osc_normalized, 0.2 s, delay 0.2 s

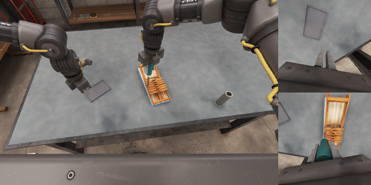R 572 -54 193, 1 1 -100, 54 -84 0, 34. L 461 262 153, 0 0 -100, -70 -71 0, 9. Base. Head 0 58. Camera 120 0 695, 53 0 -85, 0 -100 0

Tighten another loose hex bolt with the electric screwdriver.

[0.044, 0.012, 0.033, 0.000, 0.001, -0.028, 1.00, 0.000, 0.000, 0.000, 0.000, 0.000, 0.000, 0.82, 0.000, 0.000, 0.000, 0.000, 0.000]
